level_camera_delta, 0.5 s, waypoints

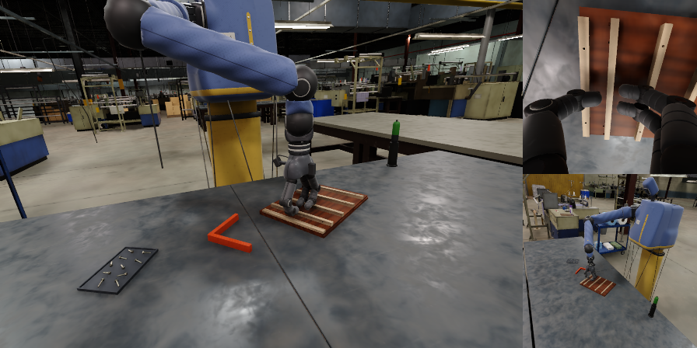R 96 344 674, 0 100 1, 66 0 75, 24, tips 0 -24 158, 15 22 160, -15 22 160. Base. Camera 374, -2 31 95, 100 6 0

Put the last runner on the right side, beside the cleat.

R501512500500500500501t500500500i500500500m500500500 B500500500
